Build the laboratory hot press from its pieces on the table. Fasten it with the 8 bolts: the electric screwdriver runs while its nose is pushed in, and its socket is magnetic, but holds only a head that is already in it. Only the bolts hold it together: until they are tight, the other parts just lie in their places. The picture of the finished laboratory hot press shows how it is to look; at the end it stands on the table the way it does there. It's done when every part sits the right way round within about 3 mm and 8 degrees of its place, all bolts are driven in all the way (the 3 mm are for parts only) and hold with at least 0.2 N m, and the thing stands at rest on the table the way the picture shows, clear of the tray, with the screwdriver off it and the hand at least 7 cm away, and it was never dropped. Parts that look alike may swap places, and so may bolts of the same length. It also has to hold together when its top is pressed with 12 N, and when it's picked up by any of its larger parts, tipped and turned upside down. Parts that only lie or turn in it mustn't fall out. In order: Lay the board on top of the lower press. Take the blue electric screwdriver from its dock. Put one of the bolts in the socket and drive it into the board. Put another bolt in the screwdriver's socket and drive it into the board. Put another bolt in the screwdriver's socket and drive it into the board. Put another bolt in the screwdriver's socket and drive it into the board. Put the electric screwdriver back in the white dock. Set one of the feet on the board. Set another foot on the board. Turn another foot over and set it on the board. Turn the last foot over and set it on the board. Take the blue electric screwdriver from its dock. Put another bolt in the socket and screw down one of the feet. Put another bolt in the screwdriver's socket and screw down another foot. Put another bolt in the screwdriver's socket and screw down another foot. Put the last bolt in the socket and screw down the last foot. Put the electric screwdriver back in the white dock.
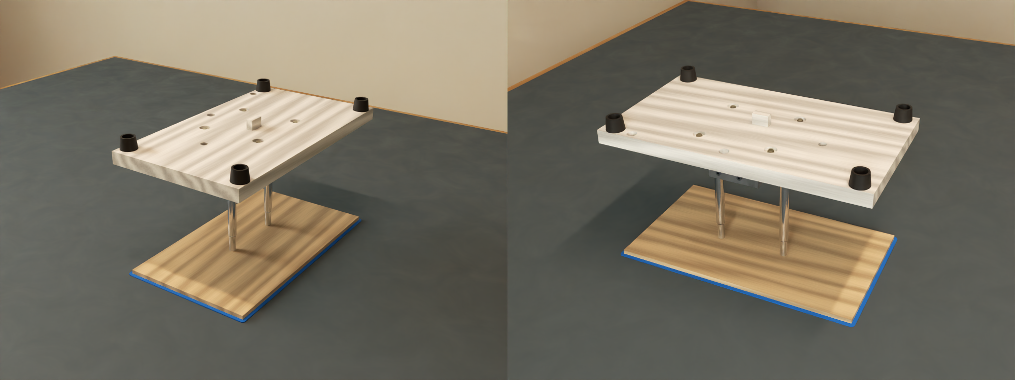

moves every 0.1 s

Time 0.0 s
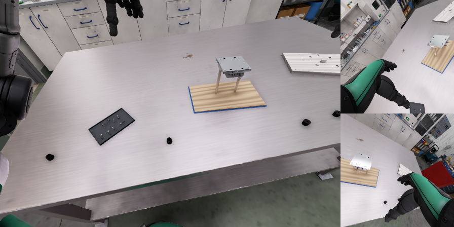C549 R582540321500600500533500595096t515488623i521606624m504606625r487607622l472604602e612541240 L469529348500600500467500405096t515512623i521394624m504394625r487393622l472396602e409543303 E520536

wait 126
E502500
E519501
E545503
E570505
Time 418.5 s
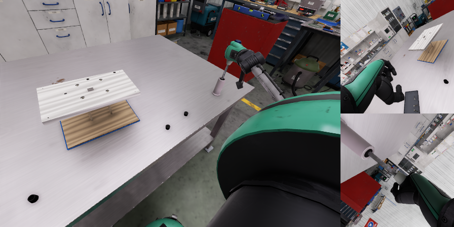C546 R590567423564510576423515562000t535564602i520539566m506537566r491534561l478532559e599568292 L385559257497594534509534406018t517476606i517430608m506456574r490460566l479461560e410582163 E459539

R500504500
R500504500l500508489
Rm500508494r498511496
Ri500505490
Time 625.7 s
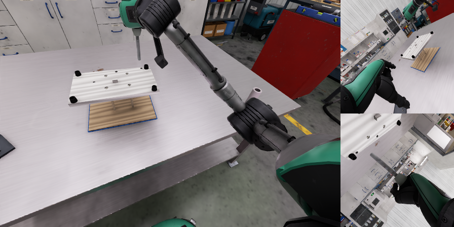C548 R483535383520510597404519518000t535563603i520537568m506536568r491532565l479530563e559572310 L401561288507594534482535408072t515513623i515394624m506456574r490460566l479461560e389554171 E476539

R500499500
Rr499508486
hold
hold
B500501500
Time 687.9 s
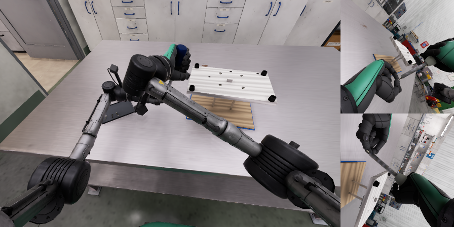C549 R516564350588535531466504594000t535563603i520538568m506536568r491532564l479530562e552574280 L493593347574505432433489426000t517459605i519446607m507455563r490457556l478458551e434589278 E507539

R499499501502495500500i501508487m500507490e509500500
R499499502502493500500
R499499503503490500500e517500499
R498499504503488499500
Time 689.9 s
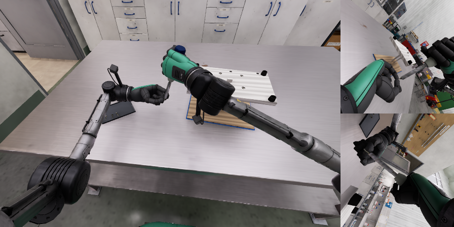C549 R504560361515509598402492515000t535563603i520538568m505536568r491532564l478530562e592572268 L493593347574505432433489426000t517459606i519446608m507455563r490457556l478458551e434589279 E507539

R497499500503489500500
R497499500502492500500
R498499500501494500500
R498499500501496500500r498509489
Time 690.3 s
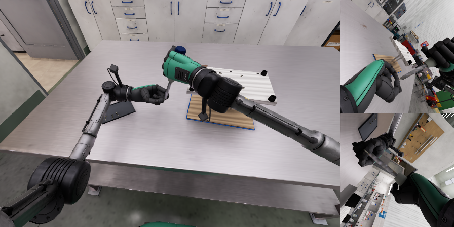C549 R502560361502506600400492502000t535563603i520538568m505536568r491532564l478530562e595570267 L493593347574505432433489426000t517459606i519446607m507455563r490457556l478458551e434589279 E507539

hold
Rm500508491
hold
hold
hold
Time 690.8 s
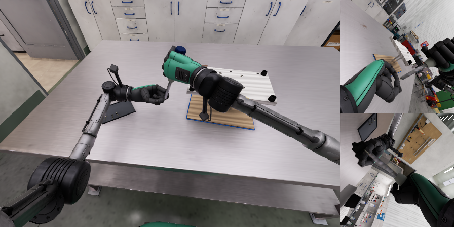C549 R502560361500505600400492501000t535563603i520538568m505536568r490532564l478531562e595570267 L493593347574505432433489426000t517459606i519446607m507455563r490457556l478458551e434589279 E507539

Rl499511486
hold
Rr499509488
hold
Rm501507491
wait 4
Rr499509489
Rm500507491
hold
Rm499507491
hold
hold
hold
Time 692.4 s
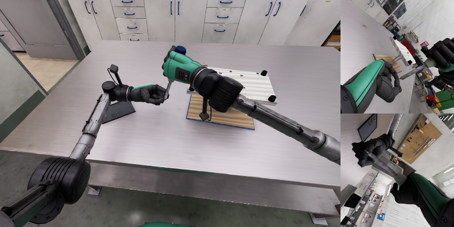C549 R502560361500505600400492501000t535563603i520538568m505536568r491532564l479530562e595570267 L493593347574505432433489426000t517459606i519446607m507455563r490457556l478458551e434589279 E507539

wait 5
Ri500508487
hold
hold
hold
hold
Ri501508487
Rm500508491
hold
Lt502496497
hold
hold
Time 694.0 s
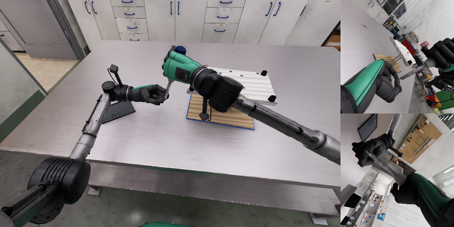C549 R502560361500505600400492501000t535563603i520538568m505536568r491532564l479530562e595570267 L493593347574505432433489426000t518459606i519447607m507455563r490457556l478458551e434589279 E507539

R500498500
R501497500
Lt500496498
R500499500499500499500m501507491
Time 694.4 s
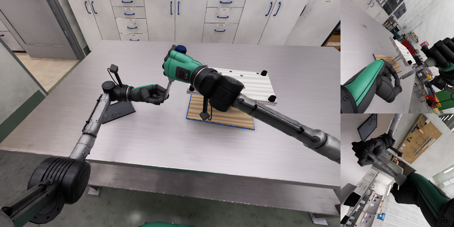C549 R502559361500505600400492501000t535563603i520538568m505536568r491532564l479530562e596569267 L493593347574505432433489426000t519459606i519447607m507455563r490457556l478458551e434589279 E507539

R499500500
R500501500
R500501499499501500500
R501500499499504500500
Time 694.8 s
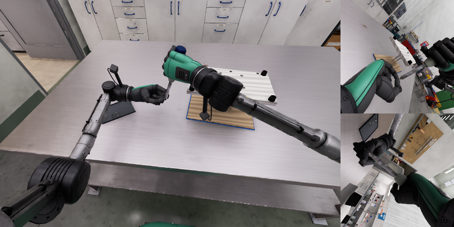C549 R502560361502506600400493502000t535563603i520538568m506536568r491532564l479530562e596569267 L493593347574505432433489426000t518459606i519447607m507455563r490457556l478458551e434589278 E507539

R502500499498506501500m500507491
R503500499497508501500
R504500499497510501500
R504501498496512501500m499508491
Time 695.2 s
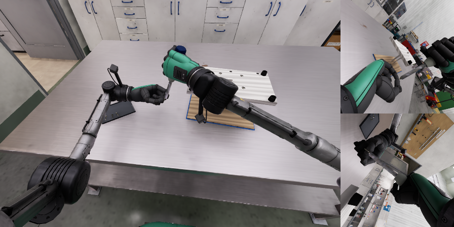C549 R505560361514510598402492515000t535563603i520538568m506536568r491532564l479530562e593572268 L493593347574505432433489426000t518459606i519447607m507455563r490457556l478458551e434589279 E507539

R505502498496514501500
R505502497495516501500r500509488
R505502497495517501500
R505501497495518501500
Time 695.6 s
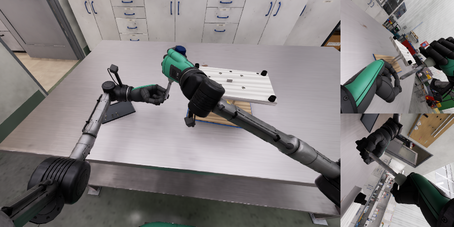C549 R507562360533516593407492535000t535563603i520538568m505536568r491532564l479530562e586576269 L493593347574505432433489426000t518459606i519447607m507455563r490457556l478458551e434589279 E507539

R506502496495518501500
R505502495495517501500r499509489
R505502495495517501500
R505501495495518501500
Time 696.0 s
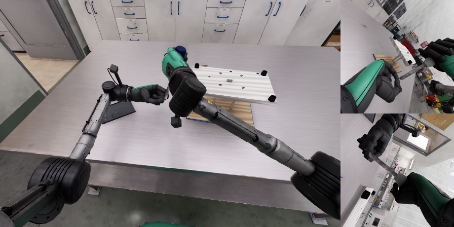C549 R511563358557524579420494560000t535563603i520538568m505536568r491532564l479530562e576579272 L493593347573505432433489426000t518459606i519447607m507455563r490457556l478458551e434589279 E507539

R504501495495518501500e475499509
R503501494495518501500
R503501494495517501500
R503501494495517501500r498509489
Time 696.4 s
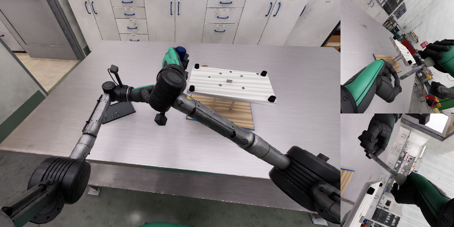C549 R514564355574530560438498578000t535563603i520538568m505536568r491532564l479530562e566579276 L493594347573505432433489426000t518459606i519447607m507455563r490457556l478458551e434589279 E507539

R503501494495517501500
R502501493495516501500
R501500494496514501500
R501500495496512501500 Lt501496497
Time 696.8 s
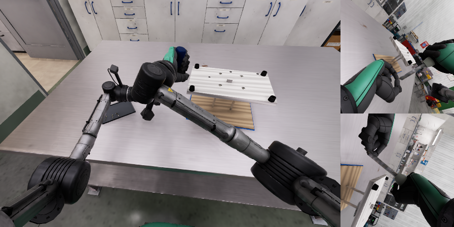C549 R515565352585534540456502590000t535563603i520538568m505536568r491532564l479530562e556577278 L493594347573505432433489426000t518459606i519446607m507455563r490457556l478458551e434589279 E507539

R501500496497510501500m500507491
R501500497498508501500
R500499498499505500500e497494505
R500499498499503500500
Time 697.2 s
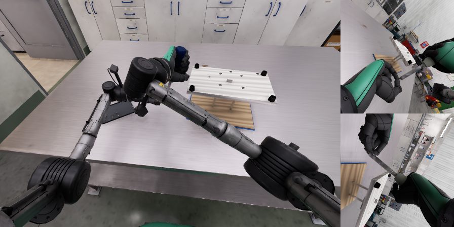C549 R515565351588535531466504594000t535563603i520538568m505536568r491532564l479530562e552575280 L493593347573505432433489426000t518460605i519447607m507455563r490457556l478458551e434589279 E507539

Rm501508491
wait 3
Rm500508491r499509490
hold
Rl499511487
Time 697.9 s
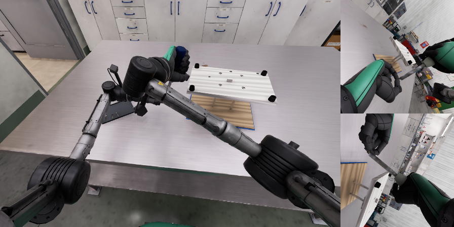C549 R515565350589536530466505594000t535563603i520538568m506536568r491532564l479530562e551574280 L493593347574505432433489426000t518460605i519447607m507455563r490457556l478458551e434589279 E507539

hold
hold
hold
Rm499508492
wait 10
Rm500508491l499511488
hold
hold
hold
Rm501507491
Lt500496498
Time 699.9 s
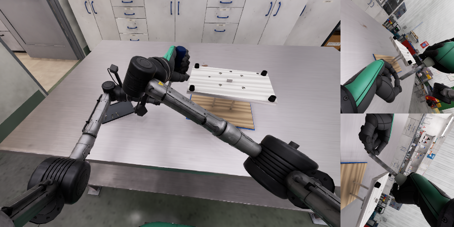C549 R515565350589536530466505594000t535563603i520538568m506536568r491532564l479531562e551574280 L493593347574505432433489426000t518460605i519447607m507455563r490457556l478458551e434589279 E507539

Ri501508488r500509490
hold
Rl498510487
hold
Rm500508491r499509489
hold
Rl499511487
Rm499508491
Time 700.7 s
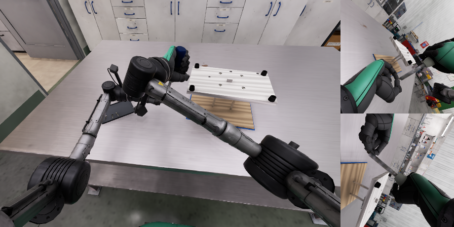C549 R515565350589536530466505594000t535563603i520538568m506536568r491532564l479531562e551574280 L493593347574505432433489426000t518460605i519447607m507455563r490457556l478458551e434589279 E507539

Rr498509489
hold
R500498500
R501497500
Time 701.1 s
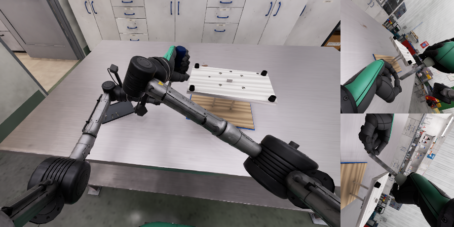C549 R516565350589536530466505594000t535563603i520538568m505536568r491532564l478531562e551574280 L493593347574505432433489426000t518460605i519447607m507455563r490457556l478458551e434589279 E507539

hold
R500499500
R499500500
R499501500
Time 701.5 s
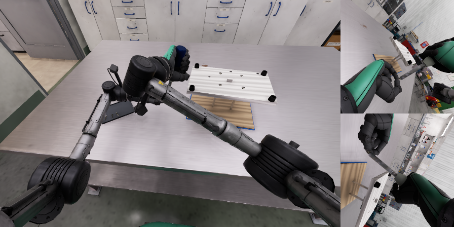C549 R516565351589535530466505594000t535563603i520538568m505536568r491532564l478531562e551574280 L493593347574505432433489426000t518460605i519447607m507455563r490457556l478458551e434589279 E507539

R499501500501499501500
R500500501501497501500
R500499502502494500500m500508491
R500498503502492500500
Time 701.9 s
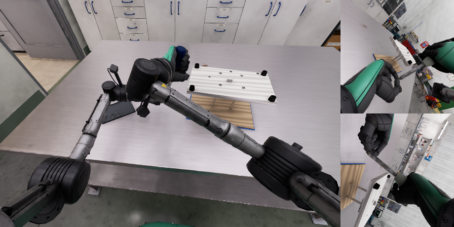C549 R515565352587535536461503592000t535563603i520538568m505536568r491532564l478531562e553575280 L493593347574505432433489426000t518459605i519447607m507455563r490457556l478458551e434589279 E507539

R498498503503490500500
R498499504503488499500e518502498
R498499504504486499500
R498498505504485500500r499509490
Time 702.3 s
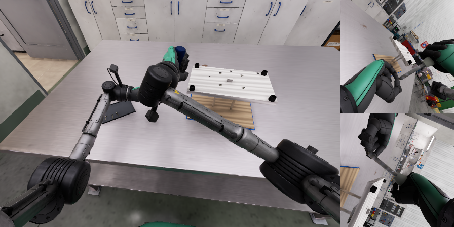C549 R514564354579531553445499583000t535563603i520538568m505536568r491532564l478531562e560576278 L493593347574505432433489426000t518460605i519447607m507455563r490457556l478458551e434589278 E507539

R497498505504484500500
R497497505505483499500
R496498505505483499500
R496498505505483499500
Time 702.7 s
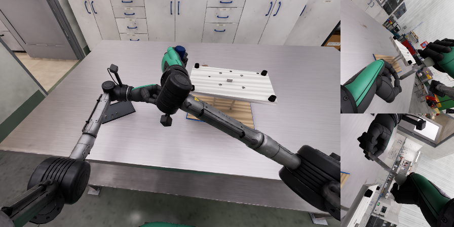C549 R512563357564526572426495567000t535563603i520538568m505536568r491532564l478531562e570578275 L493593347574505432433489426000t518460605i519447607m507455563r490457556l478458551e434589278 E507539

R496498505504483499500m501508492
R495498504504483499500
R495498504505483499500
R495498503505482499500
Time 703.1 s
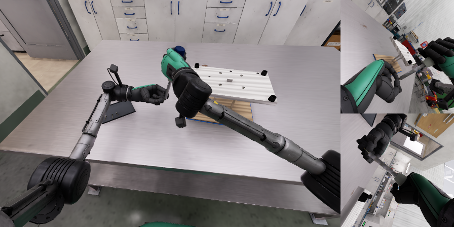C549 R509563360544519588412492546000t535563603i520538568m506536568r491532564l478531562e580577272 L493593347574505432433489426000t517460605i519447607m507455563r490457556l478458551e434589278 E507539

R494498503505482499500e525490493
R494498503504483499500r500509490
R494498502504483499500i500508488m499508491 Lt501495498
R495498501504484499500
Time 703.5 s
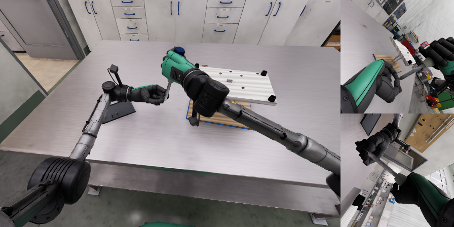C549 R505562361521512597403491522000t535563603i520538568m506536568r491532564l478531561e589573269 L493594347574505432433489426000t517459606i519446608m507455563r490457556l478458551e434589279 E507539

R495498501504485500500
R496498501503487500500 Lt501495497i501505497
R497498500503490499500r499509490
R497498500502493499500
